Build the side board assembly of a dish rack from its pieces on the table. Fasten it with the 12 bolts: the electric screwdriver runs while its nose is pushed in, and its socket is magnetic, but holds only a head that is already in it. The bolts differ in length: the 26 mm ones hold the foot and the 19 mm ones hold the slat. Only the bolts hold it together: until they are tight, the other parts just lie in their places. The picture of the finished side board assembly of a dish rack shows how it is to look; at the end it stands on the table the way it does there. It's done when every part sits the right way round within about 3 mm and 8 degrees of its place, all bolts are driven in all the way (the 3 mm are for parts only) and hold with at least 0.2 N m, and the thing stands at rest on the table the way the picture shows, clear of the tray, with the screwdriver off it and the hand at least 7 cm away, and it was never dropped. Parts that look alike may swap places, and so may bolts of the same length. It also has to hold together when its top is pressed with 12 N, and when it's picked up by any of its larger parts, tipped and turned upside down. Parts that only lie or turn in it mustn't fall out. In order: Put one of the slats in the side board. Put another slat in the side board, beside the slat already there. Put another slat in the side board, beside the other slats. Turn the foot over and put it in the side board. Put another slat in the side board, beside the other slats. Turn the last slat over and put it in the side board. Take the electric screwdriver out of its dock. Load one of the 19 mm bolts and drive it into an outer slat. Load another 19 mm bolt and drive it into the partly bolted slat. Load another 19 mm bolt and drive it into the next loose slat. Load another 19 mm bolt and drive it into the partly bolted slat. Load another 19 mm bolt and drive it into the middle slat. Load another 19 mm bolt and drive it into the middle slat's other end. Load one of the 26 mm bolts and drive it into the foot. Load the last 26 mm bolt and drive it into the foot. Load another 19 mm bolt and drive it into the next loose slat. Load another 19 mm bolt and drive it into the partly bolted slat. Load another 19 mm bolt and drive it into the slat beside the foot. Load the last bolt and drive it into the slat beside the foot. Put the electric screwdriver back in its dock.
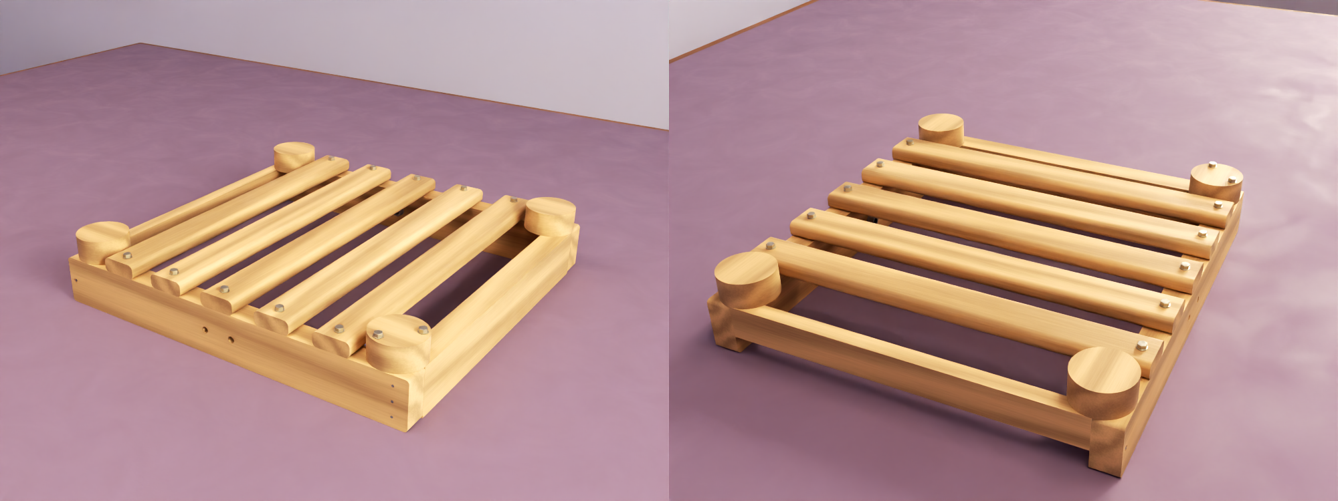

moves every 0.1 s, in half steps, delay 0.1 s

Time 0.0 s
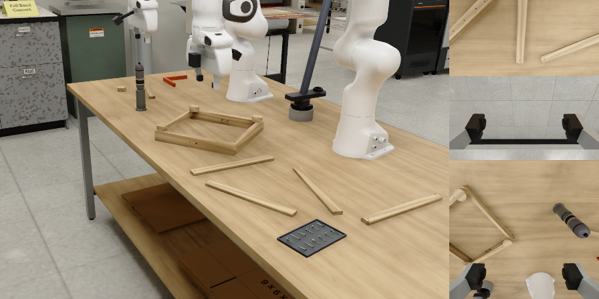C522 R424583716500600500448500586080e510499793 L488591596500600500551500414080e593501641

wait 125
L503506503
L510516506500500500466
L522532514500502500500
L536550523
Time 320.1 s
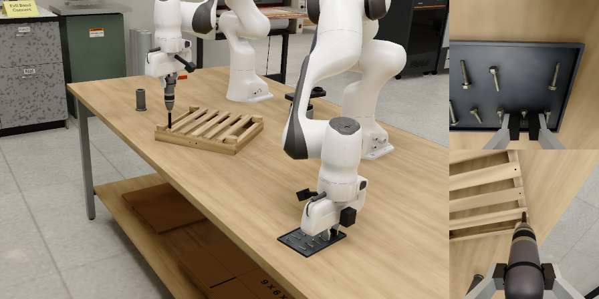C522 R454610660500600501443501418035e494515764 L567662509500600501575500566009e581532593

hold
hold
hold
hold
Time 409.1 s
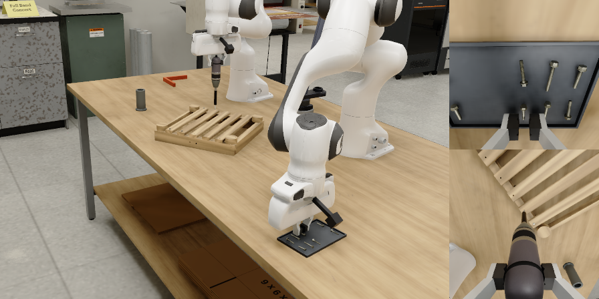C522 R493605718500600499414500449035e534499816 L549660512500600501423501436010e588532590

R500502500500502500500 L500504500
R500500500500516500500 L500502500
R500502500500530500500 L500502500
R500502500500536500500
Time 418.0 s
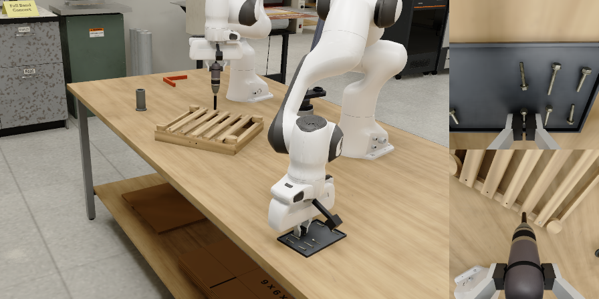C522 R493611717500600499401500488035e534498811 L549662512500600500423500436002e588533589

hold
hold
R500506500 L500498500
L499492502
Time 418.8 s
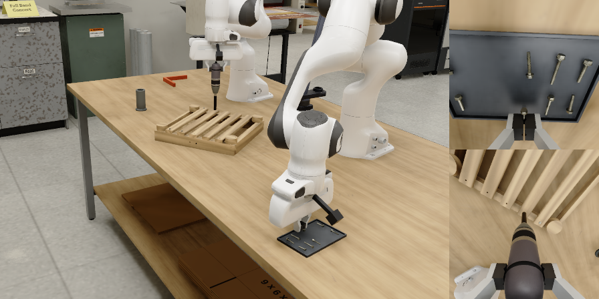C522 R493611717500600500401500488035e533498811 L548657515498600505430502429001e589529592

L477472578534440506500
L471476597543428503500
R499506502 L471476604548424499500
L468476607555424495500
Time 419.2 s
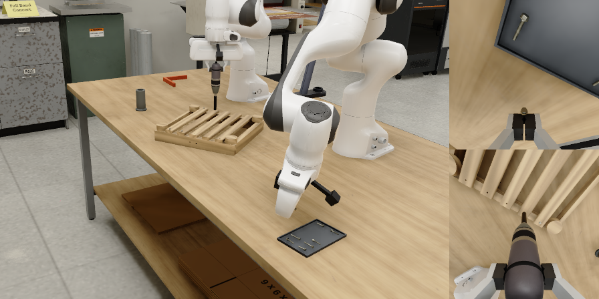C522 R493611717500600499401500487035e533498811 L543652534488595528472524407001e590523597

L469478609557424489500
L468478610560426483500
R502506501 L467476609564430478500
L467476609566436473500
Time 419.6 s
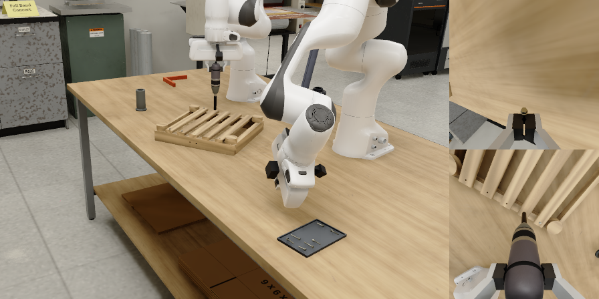C522 R493611717500600499401500487035e533498811 L537648554476582552520556420001e591520600

L469474609567440468500
L468474610568446464500
L469476606571450461500
R500506500 L468478607575456456500
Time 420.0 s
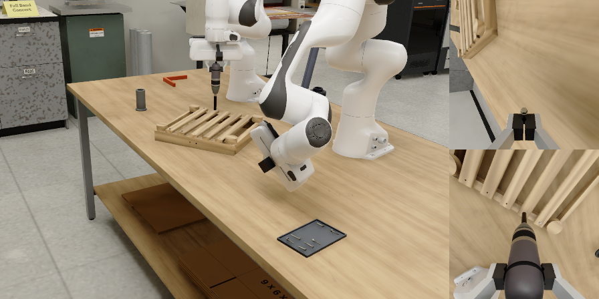C522 R493611717500600499401500487035e533498811 L530642579465555576566572478001e590519602

L469476606575462454500
L469474606574470451500
R502508501 L469474603576474449500
L470476601573482452500
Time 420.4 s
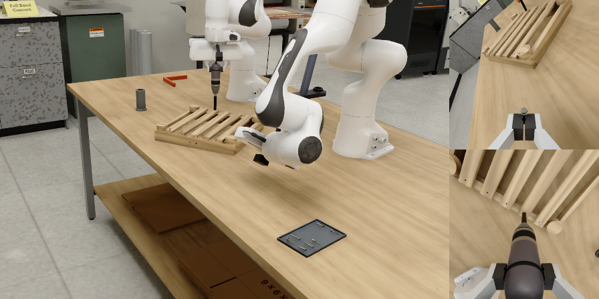C522 R493611717500600500401500487035e533498810 L524637598460529587585547524001e588520601

L470480596566488457500
L473484583550494467500
L479490564535496475500
L485494542519498487500
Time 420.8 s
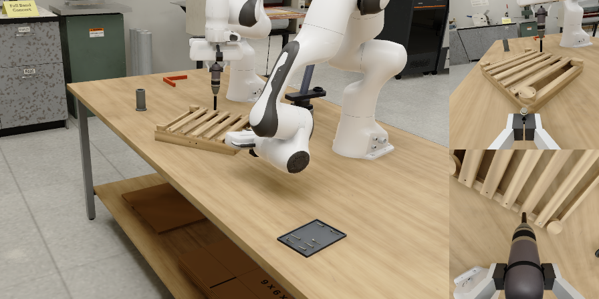C522 R493611717500600499401500487035e533498810 L518633616457503590590506543001e584524600

L492498525
L496500510
R500504500
R500498500
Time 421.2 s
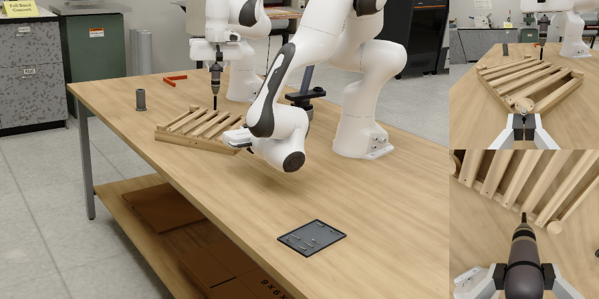C522 R493611717500600499401500488035e533498810 L517633621456500590590500544001e582524600

R499494502
R502498501500496500500
R500498500500492500500
R500490500
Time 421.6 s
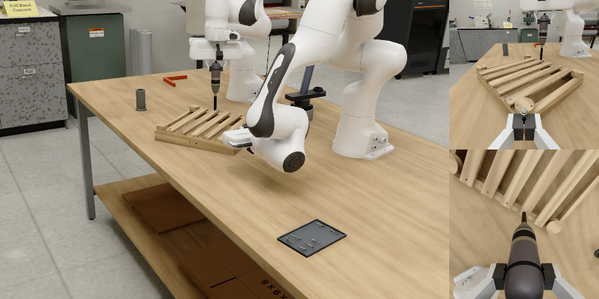C522 R493610717500600499401500486035e534498811 L517633621456500590590500544001e582524600

R500482500500498500500
R500480500
R500486500
hold
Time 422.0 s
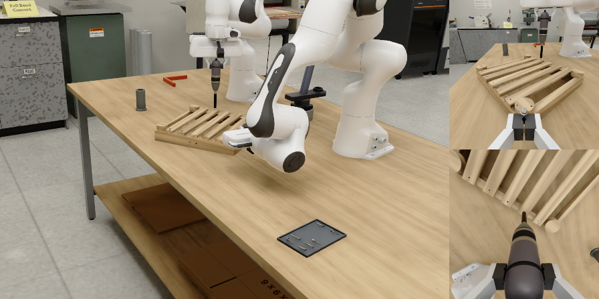C522 R493608718500600499401500484035e535499813 L517633621456500590590500544001e582524600

hold
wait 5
R501492498
R501484496
R503474484500494500500
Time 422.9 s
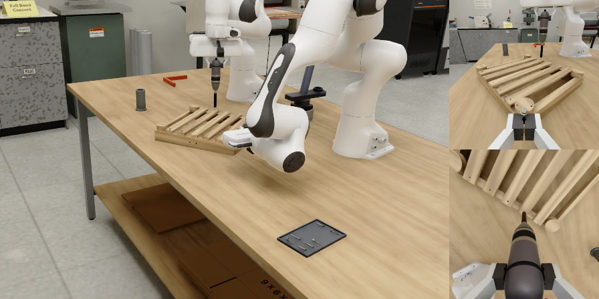C522 R493607718500600499401500484035e535499813 L517633621456500590590500544001e582524600

R506468468500490500500
R513466442500484500500
R520470422500476500500
R523472406500472500500
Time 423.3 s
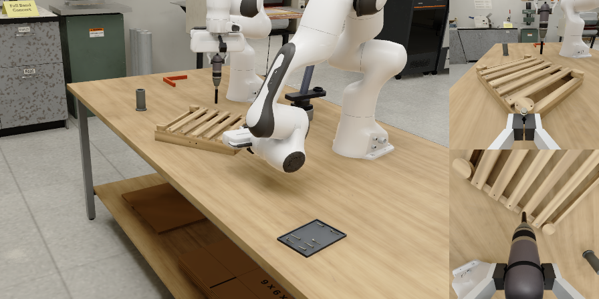C522 R495601709500600499403500475035e532498808 L517633621456500590590500544001e582524600

R524474399500470500500
R525474398498470499500
R527478399498470499500
R525476398497470500500
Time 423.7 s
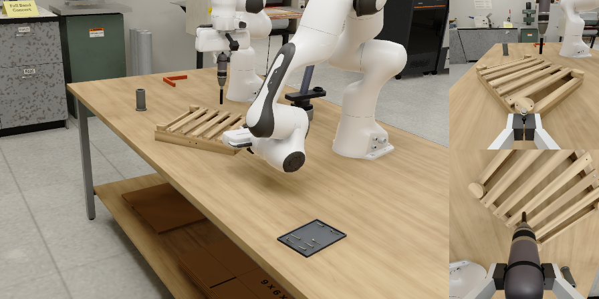C522 R500596690500600500410500456035e526498797 L517633621456500590590500544001e582524600

R527478396498468499500
R527476396498468499500
R524478396500468500500
R527476396497470500500
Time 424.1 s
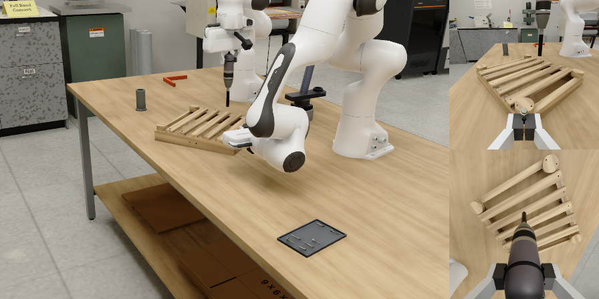C522 R505592669501600500422501437035e518501781 L517633621456500590590500544001e582524600

R527478396497470500500
R525478398497470500500
R525480398498470499500
R524480402498470499500
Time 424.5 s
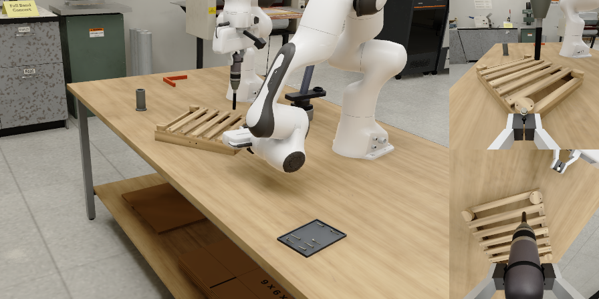C522 R511587647500600500439501421035e512509764 L517633621456500590590500544001e582524600

R522482408497472500500
R516490424497478500500
R512498444497486500500
R506506468499492502500
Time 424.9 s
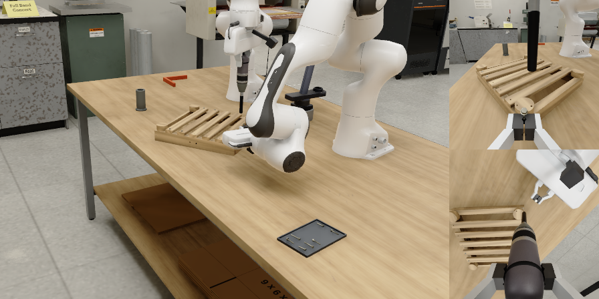C522 R515584628501600500456501410035e510522748 L517633621456500590590500544001e582524600

R503506487
hold
R498498499498500499500
hold
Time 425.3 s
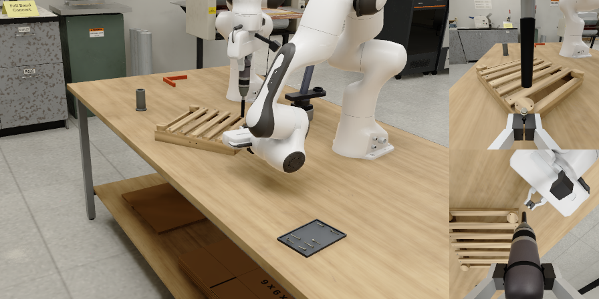C522 R516586624500600500459500409035e510526744 L517633621456500590590500544001e582524600

hold
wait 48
R500500497
R502508491
R505514485
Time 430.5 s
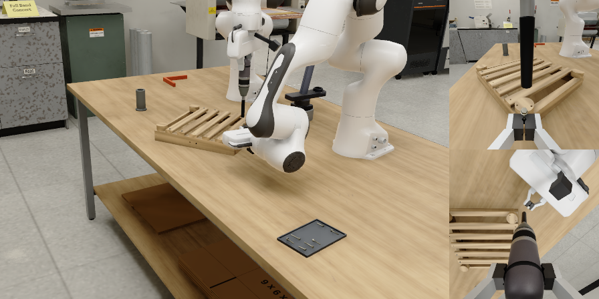C522 R516585624501600499459500409035e510526744 L517633621456500590590500544001e582524600

R506516484
R503512487
R502508494
R501504498 L500498500
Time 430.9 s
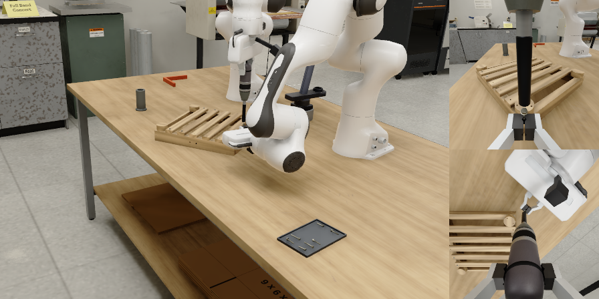C522 R517589621501600500459500409035e511530741 L517633621456500590590500544001e582524600

R500500500
R500500500
R500502500
R500502500
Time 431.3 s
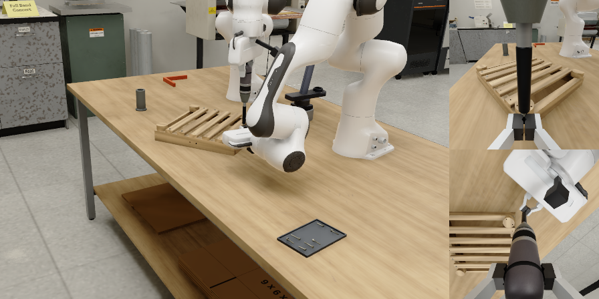C522 R517590621501600499459500409035e511530741 L517633621456500590590500544001e582524600

R500504500
R500506500
R500510500
R500514500
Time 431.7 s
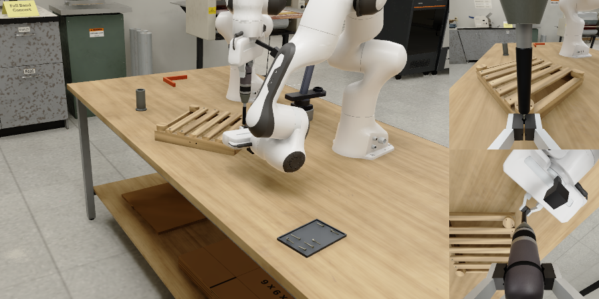C522 R517590620501600499459500409035e511530741 L517633621456500590590500544001e582524600

R500514500
R500514500
hold
R500506500
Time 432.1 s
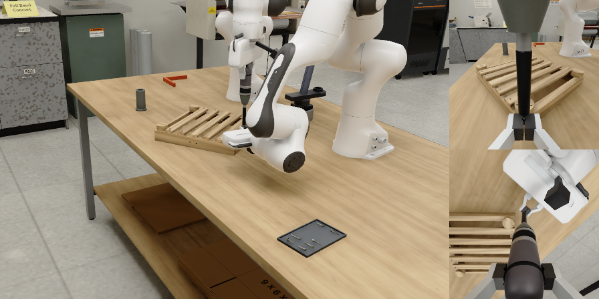C522 R517591620501600500460500409035e511530741 L517633621456500590590500544001e582524600

R500498500
R500496500
hold
hold
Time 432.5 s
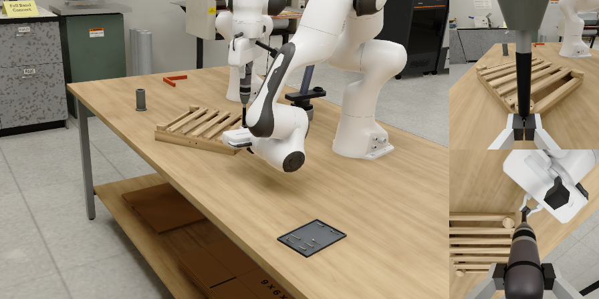C522 R517590620501600499460500409035e511530741 L517633621456500590590500544001e582524600

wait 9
L500500500501500498515
L500500500501500498510
hold
hold
hold
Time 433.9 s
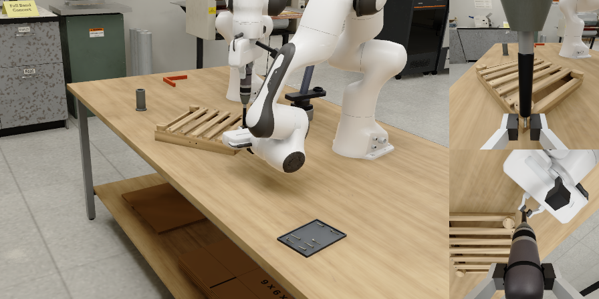C522 R517591620501600500459500409035e510530741 L517633621456500590590499544011e582524600

R500498500
R500496500 L501500496
R499494502 L505500488
R491494508500504500500 L511502472497500497505
R478494516500510500500 L518504455491500495500
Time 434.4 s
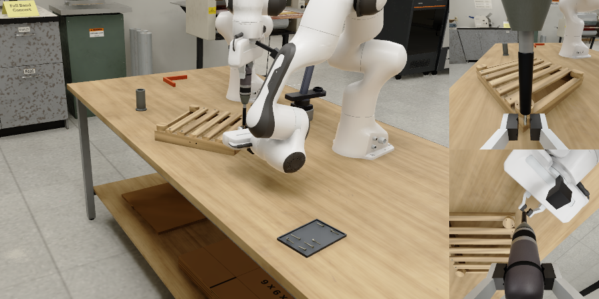C522 R517591621501600500459500409035e510530741 L517633620456500590590499544011e582524600

R459498528500518500500 L525506432484500488500
R441504544500526500500 L532510414476498482497
R423510555500532500500 L535514401471498478500
R416514560500536500500 L537518397468498475500
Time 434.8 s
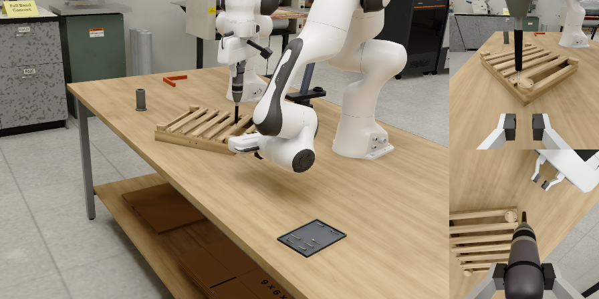C522 R507591628501600499446500416035e507522749 L523634604456516589589496545013e586521601

R414518563501538498500 L536520394465498473500
R412518564501538498500 L536520391464498471500
R416518560500536500500 L533520391463496473500
R423518555500532500500 L533518391464496474500
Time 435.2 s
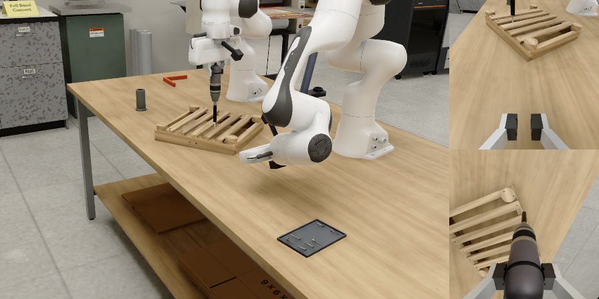C522 R491595639501600499427500432035e504516756 L530638584460541582588491547013e588520602

R439518545502526501500 L535518393464494474500
R456518533502518501500 L536520391463494473500
R477516520500510500500 L535520393461494474500
R489510509500504500500 L536520391461494474500
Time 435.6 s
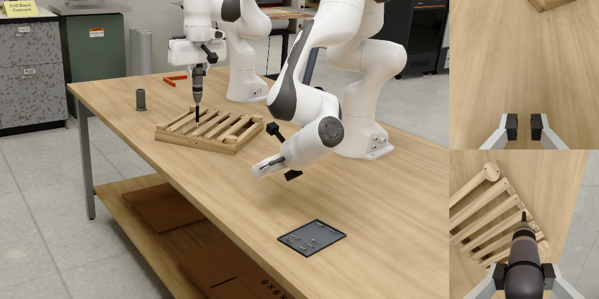C522 R478599649501600499415500447035e503513762 L538642562468567566583487554013e588519602

R499504502 L539520391463492476500
L536518391463492476500
L536518391462492477500
R500498500 L535516393460492476500
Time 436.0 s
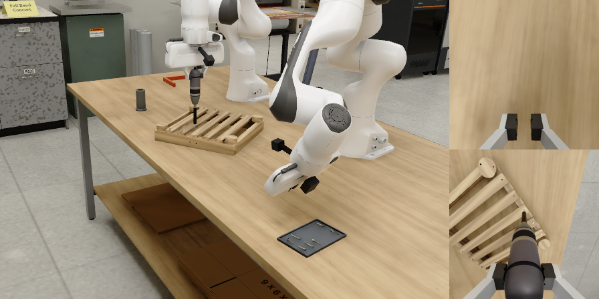C522 R477601650501600499414500449035e502513762 L546646539478587545578488561013e586522601

L538516392462492477500
L538516392460492479500
L534520400463492481500
L527522417469492484500
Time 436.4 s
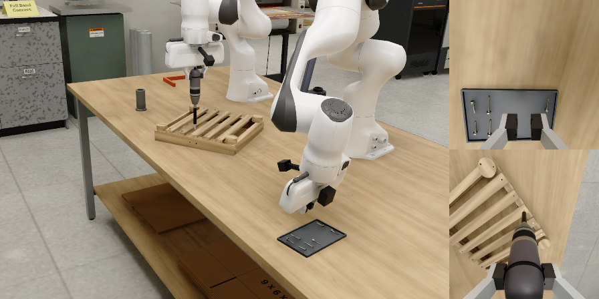C522 R477601650500600499414500449035e502513762 L555649513493599515572495569013e581528597

L520520440476494488500
L512516465484498491500
L503510484490500496500
hold
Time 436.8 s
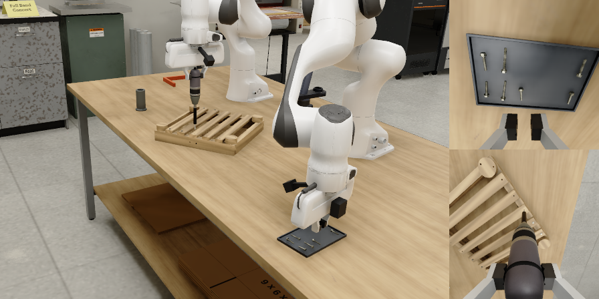C522 R477601650500600499414500449035e502513762 L558652502500600502569499572013e578532595

hold
hold
hold
hold
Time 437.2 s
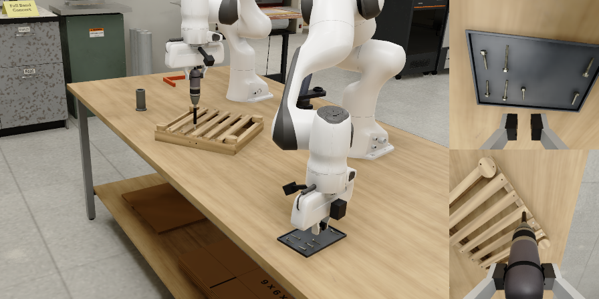C522 R477601650501600499414500449035e502513762 L558653502500600500569500572013e578533595

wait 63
L500502500500500500497
R499502502 L500512500500500500507
R500508503 L498522499500502500500
R499512504 L500530500
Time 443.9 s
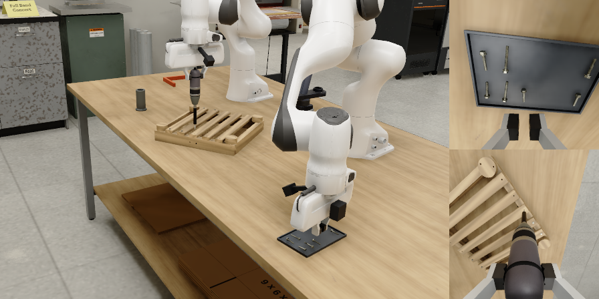C522 R477602650500600499414500449035e502513762 L558655502500600500570500572010e577534594

R496514505 L500530500500502500500
R496510505 L500524500
R499506502 L498514499
L501508498
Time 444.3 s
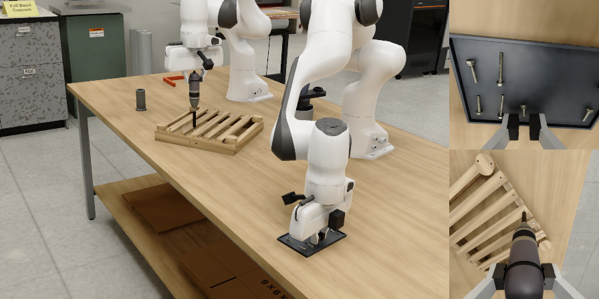C522 R476605651501600499414500449035e502513762 L558660502500600500570500571010e577537592

R500502500
L500504500
R500502500
R500500500 L500504500
